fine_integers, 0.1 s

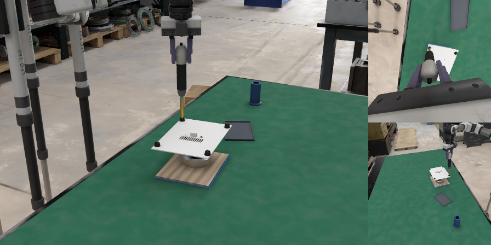R 706 -81 293, 0 0 -100, 86 51 0, 34. Base. Camera 1331 -1240 670, -43 81 -40, 88 47 -1
70603,-8108,29296,15614,27243,-5,3435,0,0,0

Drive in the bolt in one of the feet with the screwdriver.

70737,-8281,29397,15608,27234,-13,2470,9,-13,-1
